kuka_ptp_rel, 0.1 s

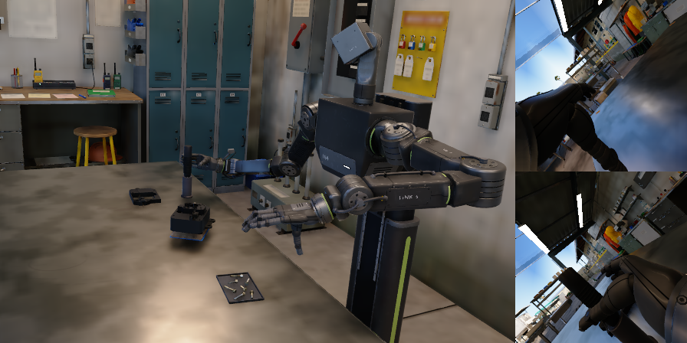R joints 165 142 -133 57 149 -54 -26, 367 -656 149, 86 50 11, 48 -86 15, 81, tips 12 -9 104, 18 87 105, 4 88 105, -11 88 102, -23 87 86. L joints 62 87 -67 107 91 -23 -5, 543 370 258, 39 -16 -91, -84 34 -43, 81, tips 12 28 93, 18 -106 93, 3 -106 95, -10 -106 92, -25 -102 73. Torso joints 713. Base. Camera 1024 1227 699, -44 -85 -28, -90 44 6

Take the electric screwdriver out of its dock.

R: PTP_REL {A1 0.54, A2 0.48, A3 -0.84, A4 1.65, A5 -0.79, A6 1.84, A7 0.28}
